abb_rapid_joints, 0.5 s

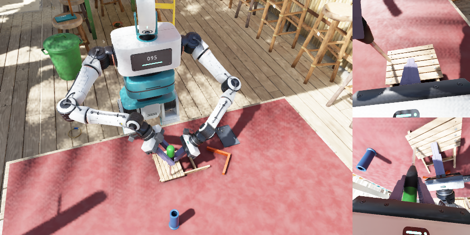R joints 74 37 -80 100 72 -52 8, 554 -24 175, 37 52 -77, -82 57 0, 35. L joints 55 32 -78 83 100 -47 122, 476 -13 40, 0 -72 -69, -100 0 -1, 0. Torso joints 373. Base. Camera 1231 -249 1186, -66 23 -72, 32 95 1
T_ROB_R: MoveAbsJ [73.8,37.2,-80.4,99.8,72.3,-52.5,8.0], vmax, fine, tool0;
T_ROB_R: g_MoveTo 35.0;
T_ROB_L: MoveAbsJ [55.2,32.0,-78.5,83.0,100.3,-46.9,121.7], vmax, fine, tool0;
T_ROB_L: g_MoveTo 0.0;
Set_torso [372.7];
Set_base [0.0,0.0,0.0];

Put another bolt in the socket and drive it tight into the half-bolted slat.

T_ROB_R: MoveAbsJ [74.7,37.3,-82.0,99.5,72.8,-51.3,8.1], vmax, fine, tool0;
T_ROB_R: g_MoveTo 0.0;
T_ROB_L: MoveAbsJ [55.1,31.7,-79.2,82.3,99.7,-47.2,122.0], vmax, fine, tool0;
T_ROB_L: g_MoveTo 0.6;
Set_torso [370.9];
Set_base [-0.2,0.0,0.0];
